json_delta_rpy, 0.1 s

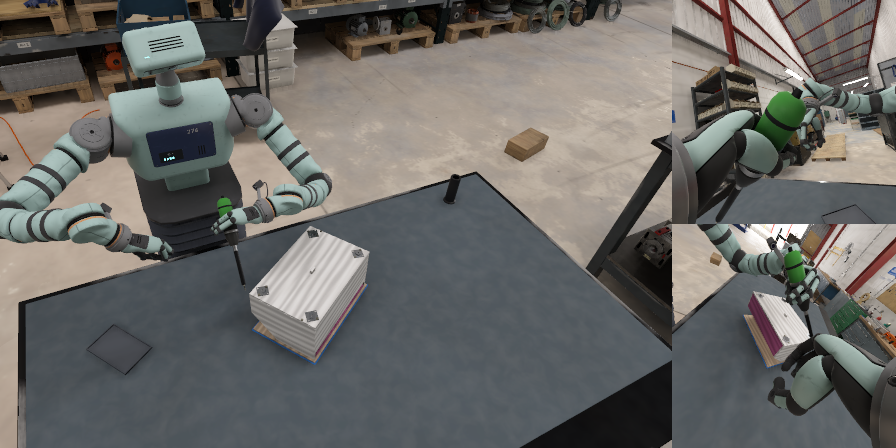R 468 -148 295, -18 8 -98, 36 93 1, 4, tips 15 27 91, 15 52 91, 6 37 62. L 463 0 336, -17 -83 -54, -56 53 -64, 0, tips 12 -34 103, 17 -39 104, 4 -37 101. Base. Camera 1314 -112 1151, -64 34 -69, 42 90 5

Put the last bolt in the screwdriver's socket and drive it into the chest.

{"left": {"position": {"x": 17.8, "y": 10.7, "z": 6.9}, "rotation": {"roll": -1.1, "pitch": 4.9, "yaw": 2.4}}}
